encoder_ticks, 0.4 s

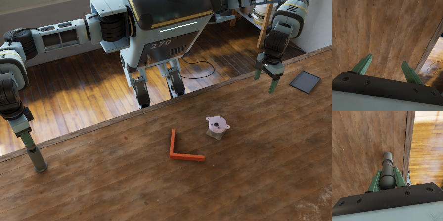R joints 120 97 -81 87 91 -98 -110, 359 -662 928, 0 2 -100, -98 -18 -1, 31. L joints 149 53 -123 119 -79 74 -31, 451 262 894, 0 0 -100, -100 0 0, 84. Torso joints 359. Base. Camera 1139 -537 1727, -62 31 -72, 44 90 1
3409,3150,1122,3042,3080,936,799,31,3748,2649,645,3398,1149,2887,1698,84,359,0,0,2048

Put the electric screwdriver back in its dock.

3408,3147,1121,3035,3081,933,802,50,3748,2649,645,3398,1148,2887,1698,84,359,0,0,2048
